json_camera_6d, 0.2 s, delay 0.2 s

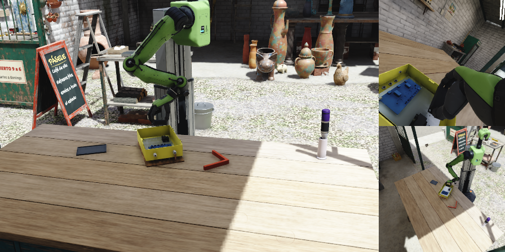R -153 -25 1956, -12 97 22, -91 -2 -41, 49, tips 15 14 124, 23 78 125, 7 78 125, -10 43 56. Base. Camera 1590, -3 -93 -37
{"arm": {"position": [-0.153, -0.025, 1.956], "rotation": [0.389, 0.251, -0.886, -0.913, -0.025, -0.408], "gripper": 0.049, "thumb": [0.015, 0.014, 0.124], "index": [0.023, 0.078, 0.125], "middle": [0.007, 0.078, 0.125], "ring": [-0.010, 0.043, 0.056]}, "base": [0.000, 0.000, 0.000]}

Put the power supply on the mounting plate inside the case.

{"arm": {"position": [-0.135, -0.026, 1.946], "rotation": [0.423, 0.256, -0.869, -0.900, 0.012, -0.435], "gripper": 0.035, "thumb": [0.016, 0.036, 0.120], "index": [0.022, 0.068, 0.124], "middle": [0.006, 0.066, 0.122], "ring": [-0.010, 0.043, 0.056]}, "base": [0.000, 0.000, -0.165]}
